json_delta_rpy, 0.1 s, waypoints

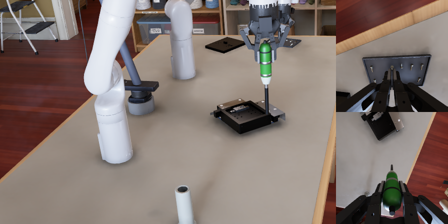R 529 -250 332, 0 0 -100, 96 26 0, 31. L 395 765 36, -4 -12 -99, 94 -34 0, 2. Camera 810 -1582 851, -36 82 -44, 93 35 -12

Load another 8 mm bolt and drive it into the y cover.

{"right": {"position": {"x": -0.1, "y": -0.2, "z": 0.9}, "grip": 0.00}, "left": {"position": {"x": -1.7, "y": -24.1, "z": 41.5}, "rotation": {"roll": -2.3, "pitch": 0.7, "yaw": -9.9}, "grip": 0.02}}
